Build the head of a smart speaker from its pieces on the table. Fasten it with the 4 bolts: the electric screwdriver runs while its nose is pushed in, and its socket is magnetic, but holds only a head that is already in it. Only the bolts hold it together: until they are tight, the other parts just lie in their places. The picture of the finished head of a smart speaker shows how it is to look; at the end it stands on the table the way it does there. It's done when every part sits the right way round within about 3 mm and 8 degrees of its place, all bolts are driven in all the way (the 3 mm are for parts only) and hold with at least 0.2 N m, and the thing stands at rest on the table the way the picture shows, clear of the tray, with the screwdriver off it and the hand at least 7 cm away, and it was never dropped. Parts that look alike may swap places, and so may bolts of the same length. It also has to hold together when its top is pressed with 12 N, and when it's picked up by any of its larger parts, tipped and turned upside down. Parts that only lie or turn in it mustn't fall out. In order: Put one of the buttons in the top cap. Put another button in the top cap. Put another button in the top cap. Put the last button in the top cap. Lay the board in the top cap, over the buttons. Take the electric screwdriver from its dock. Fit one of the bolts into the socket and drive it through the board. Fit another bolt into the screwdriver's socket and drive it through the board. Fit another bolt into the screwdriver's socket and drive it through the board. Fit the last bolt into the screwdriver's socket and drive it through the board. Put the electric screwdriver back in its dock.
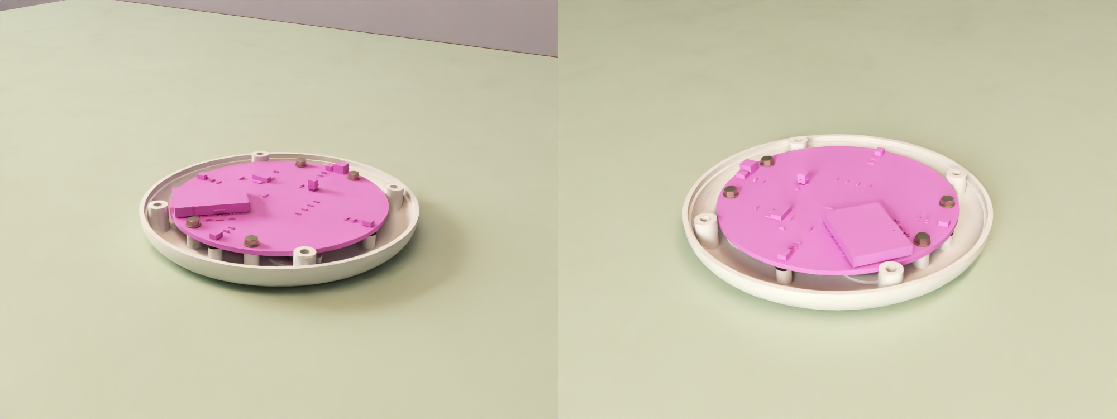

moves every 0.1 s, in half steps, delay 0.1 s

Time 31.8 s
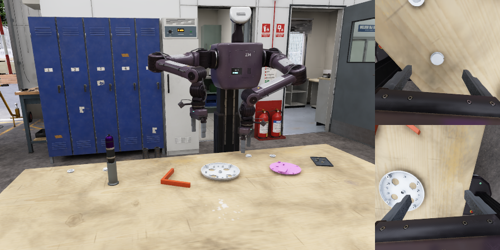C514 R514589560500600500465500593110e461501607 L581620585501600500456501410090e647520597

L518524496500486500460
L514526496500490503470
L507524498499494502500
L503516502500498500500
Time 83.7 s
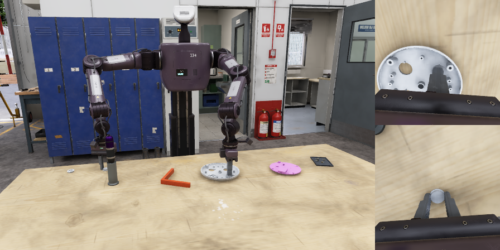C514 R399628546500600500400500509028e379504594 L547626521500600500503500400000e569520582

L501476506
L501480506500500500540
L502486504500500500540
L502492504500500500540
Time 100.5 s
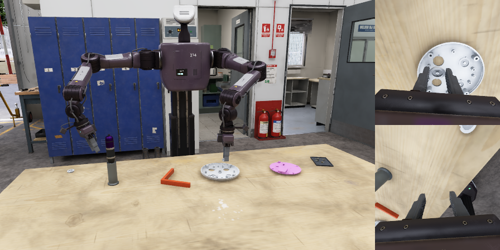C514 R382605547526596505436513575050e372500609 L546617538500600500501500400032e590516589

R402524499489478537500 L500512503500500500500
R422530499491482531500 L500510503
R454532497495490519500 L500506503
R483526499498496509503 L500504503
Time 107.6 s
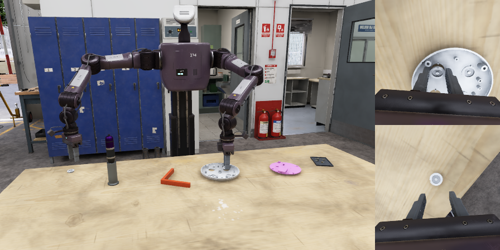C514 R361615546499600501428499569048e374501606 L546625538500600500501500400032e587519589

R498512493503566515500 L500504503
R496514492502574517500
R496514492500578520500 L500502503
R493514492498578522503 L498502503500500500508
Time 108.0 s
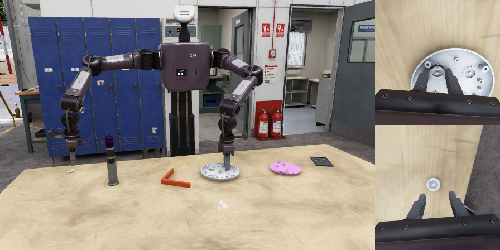C514 R360618544490599506468491594048e376504600 L546626538500600500501500400032e587520589

R493514492497576523500 L498502503
R493514492494574523500 L499502502
R497512495494564521500
R497508498495552516503e526516467 L499500502499500502514
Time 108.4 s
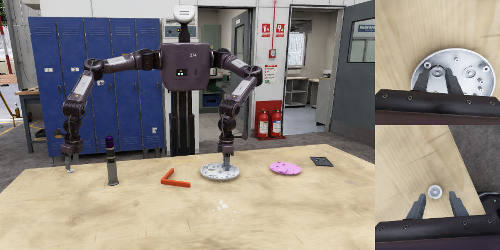C514 R359622542479597513527493596048e381509592 L546626538500600500501500400032e586520588

R498504499496536512496
R501500498497520508500 L502498504500500500489
R502498501499508504500
R500498503499502502506
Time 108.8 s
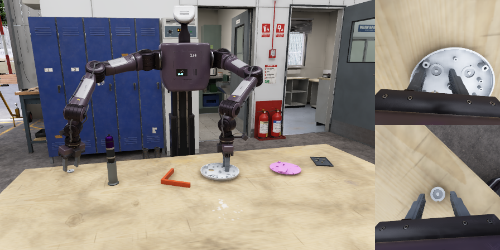C514 R358624541474595517554500584051e384511588 L546626538500600500501500400046e586520589

hold
hold
hold
hold
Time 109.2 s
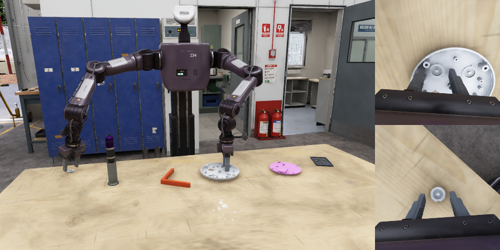C514 R358624541474595517555500584047e385511588 L546626538500600500501500400046e586520589

hold
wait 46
R502498504500500500496
R502502504
R499508504500500500494
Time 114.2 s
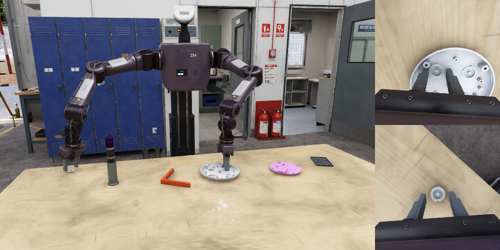C514 R358624541474595517554500584047e385511588 L546626538500600500501500400035e586520589

R498510506
R499508507
R499506504
R500504503
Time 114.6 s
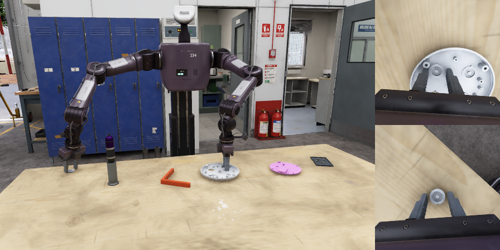C514 R357627542474595517554500584041e385513587 L546626538500600500501500400035e586520589

hold
R502500501500500500503
hold
hold
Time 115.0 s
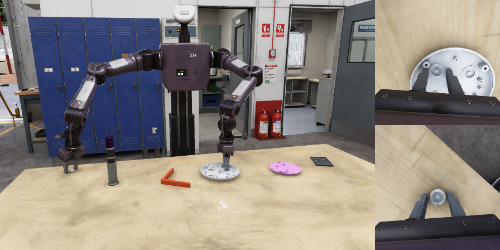C514 R357627542474595517554500584041e386513587 L546626538500600500501500400035e586520589

hold
R502496504499500502503
R502496504499500502496
hold
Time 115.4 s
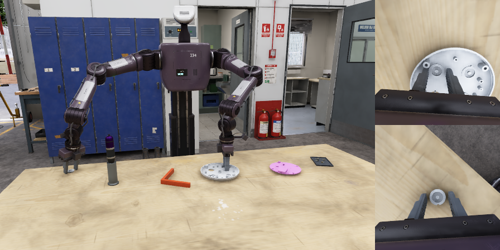C514 R357627542474595517554501584044e386513587 L546626538500600500501500400035e587520589

hold
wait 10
R500498503500500500489
hold
hold
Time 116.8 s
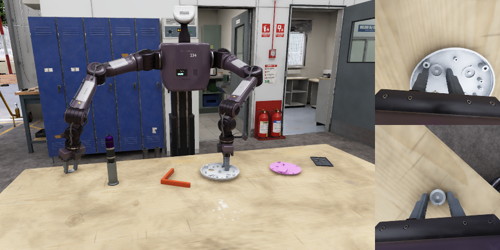C514 R357627542474595517554500584040e386513587 L546626538500600500501500400035e586520589

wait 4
R503496502500500500496
hold
hold
hold
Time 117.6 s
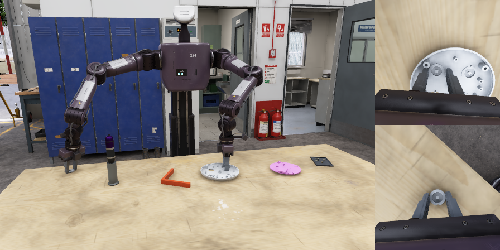C514 R357627542474595517554500584033e386513587 L546626538500600500501500400035e586520589

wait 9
R500488503 L500490503
R502476501 L500478503
R503462502 L500464503
R503452505 L503454502500500500504
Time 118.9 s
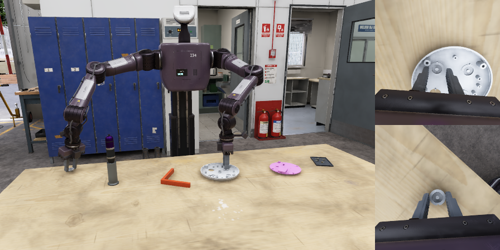C514 R357624542474595517554500584033e385512588 L546623538500600500501500400035e587519589

R519448508500498500500 L519446502500502500500
R541450509500496497500 L542444502500506500503
R569466516499494494500 L570456502500514500500
R594484520499490494500 L593476505500520500500
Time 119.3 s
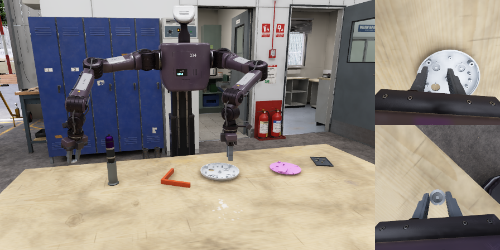C514 R366613544475596515552500585033e379505594 L554611538500600500495500400039e596512592

R605490524499488494500 L603486505500522500500e543472526
R605490524501490493500 L604484500500522500500
R605494522501490493500 L605484499500522500500
R609498517501490493500 L607488500500522500504
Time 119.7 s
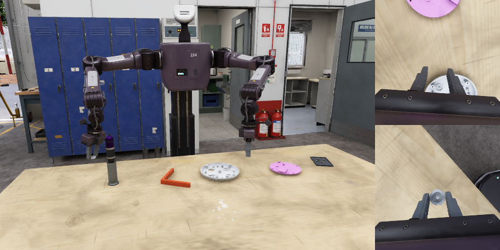C514 R389612548478597513544498590033e378504596 L577608538500600500479500402039e606506598

R610498515501490493500 L608486498500522500500
R608496518501488493500e519504469 L608482498500522500507
R608496518498488493500 L607480500500522500500
R610496515498490493500 L604482503500522500500
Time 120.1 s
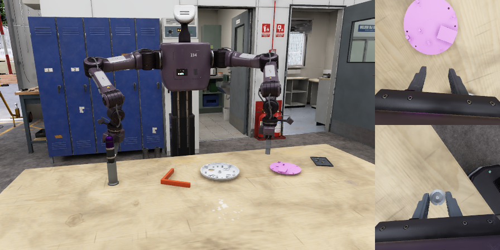C514 R413611551482598511536497593033e382506590 L601605537500600500462500407045e611503603

R607498513499490494500 L593496505500520500500
R605498509499488494500 L581510500500516500500
R606498504498488493500e548512449 L548514500501510498500
R607496500498490493500e557504443 L516508500500504497504
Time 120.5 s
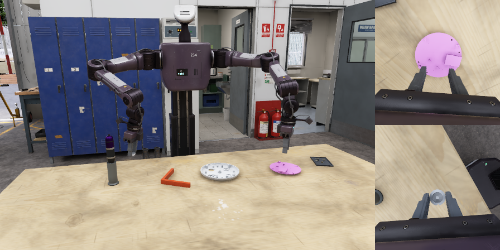C514 R433611553485598509529496596033e388509583 L617605537499600501452500412045e612503604

R606496497498490493500e564500441 L500506503498500499500
R605496496498490493500 L498504503
R603494492499490494500e576496445 L498504503
R601492488499488494500 L498502503500500500497e490498490
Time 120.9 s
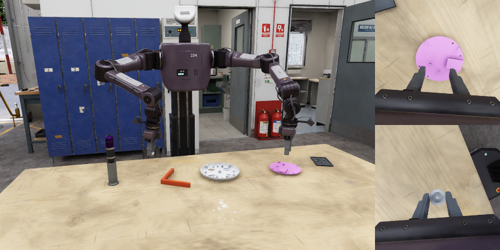C514 R457611552489599506522496598033e400510572 L618607537500600500451500413049e611504604

R602490484498488493500 L498504503
R604492485498490493500e584504464
R602496484497490495500 L498502503
R603496479497490495500
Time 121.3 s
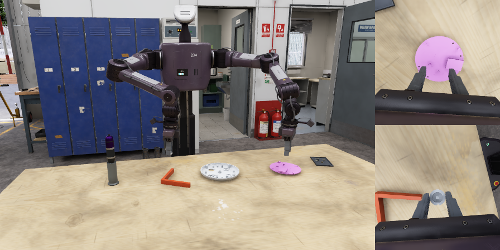C514 R483609547493600504512497599033e423509560 L618608537500600500451500413046e611504603

R604496480497490495500 L499500504
R606496479497490495500 L498500503
R606496479497490495500
R603498476498490493500
